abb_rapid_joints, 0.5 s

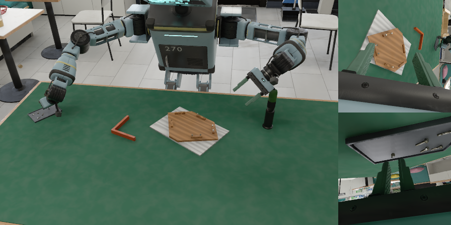R joints 122 51 -127 57 74 -93 -46, 486 -653 792, -43 -61 -67, 82 -57 0, 15. L joints 124 71 -89 93 -49 58 5, 575 317 984, 33 -72 -61, -26 -69 67, 69. Torso joints 350. Base. Camera 1770 258 1752, -79 -17 -59, -18 98 -4
T_ROB_R: MoveAbsJ [122.5,51.3,-127.0,57.0,74.4,-92.9,-46.4], vmax, fine, tool0;
T_ROB_R: g_MoveTo 15.1;
T_ROB_L: MoveAbsJ [124.4,70.7,-89.1,92.9,-48.7,58.1,4.9], vmax, fine, tool0;
T_ROB_L: g_MoveTo 69.0;
Set_torso [350.2];
Set_base [0.0,0.0,0.0];

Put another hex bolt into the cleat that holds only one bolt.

T_ROB_R: MoveAbsJ [120.8,50.7,-126.4,55.4,74.6,-91.5,-46.4], vmax, fine, tool0;
Set_base [0.1,0.2,0.0];
